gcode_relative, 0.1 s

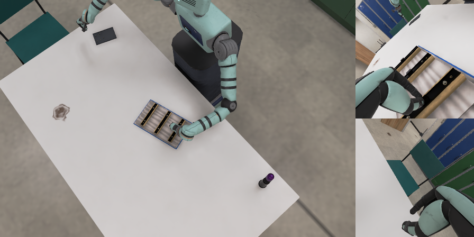R 523 -632 81, 0 0 -100, 30 -95 0, 9, tips 13 24 104, 13 54 105, 5 37 62. L 509 314 46, -5 -5 -100, -29 96 -4, 0, tips 12 -34 103, 14 -43 104, 6 -37 56. Base. Camera 829 845 1909, -19 -29 -94, -77 64 -5

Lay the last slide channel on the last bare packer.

T1 G91 G1 X0.1 Y0.3 Z0.2 A0.0 B0.0 C0.0 S8.5
T2 G91 G1 X0.0 Y0.0 Z0.0 A0.0 B0.0 C0.0 S1.9
T2 M100 (thumb) -0.1 3.2 -0.1
T2 M100 (index) 0.0 -3.3 0.1
T2 M100 (middle) 0.0 0.1 2.3
